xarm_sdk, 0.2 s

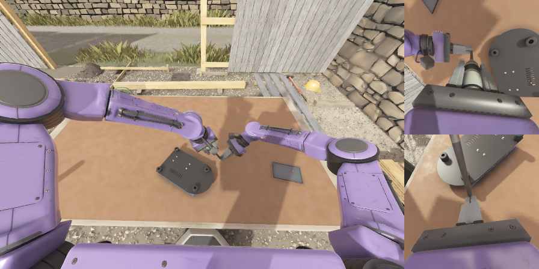R 503 -102 76, -29 64 -71, 91 42 0, 2. L 472 -33 209, 16 -39 -91, -39 82 -42, 34. Base. Camera 127 2 724, 64 1 -77, 2 -100 0
right.set_servo_cartesian([503.2, -102.3, 76.3, 179.9, -44.6, 114.8])
right.set_gripper_position(17)
left.set_servo_cartesian([471.5, -32.8, 209.1, -155.3, -0.9, -155.1])
left.set_gripper_position(309)
base.move(0.0, 0.0, 0.0)

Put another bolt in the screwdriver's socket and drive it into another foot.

right.set_servo_cartesian([503.1, -101.8, 77.4, 179.8, -44.8, 114.9])
right.set_gripper_position(0)
left.set_servo_cartesian([472.7, -34.9, 209.0, -155.3, -0.9, -155.2])
left.set_gripper_position(90)
base.move(-0.1, 0.0, 0.0)
